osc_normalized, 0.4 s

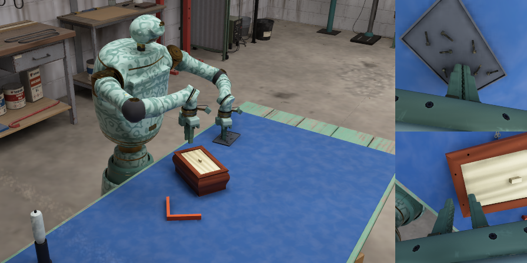R 436 -92 151, 0 0 -100, 88 -48 0, 25. L 426 243 15, 0 0 -100, 72 -69 0, 2. Base. Camera 1428 -1550 1087, -48 75 -45, 83 55 2

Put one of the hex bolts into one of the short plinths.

[0.011, 0.014, 0.056, 0.122, -0.004, 0.092, 0.68, 0.000, -0.018, 0.129, -0.010, 0.000, 0.008, 1.00, 0.000, 0.000, 0.000]
